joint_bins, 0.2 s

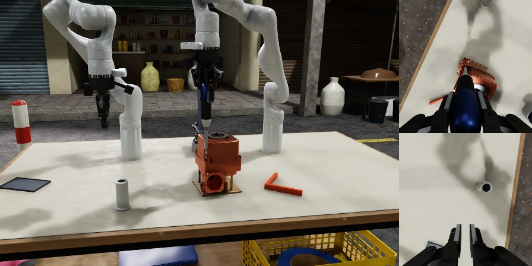R joints -52 40 -78 89 39 83 62, 488 -391 269, 0 0 -100, 100 0 0, 12. L joints 36 44 -19 35 13 102 12, 501 -69 349, 0 -1 -100, -87 -50 0, 32. Camera 1592 -265 513, -96 15 -25, 16 99 0

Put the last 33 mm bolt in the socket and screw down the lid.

128 128 128 128 128 128 128 36 128 128 128 132 128 125 128 66
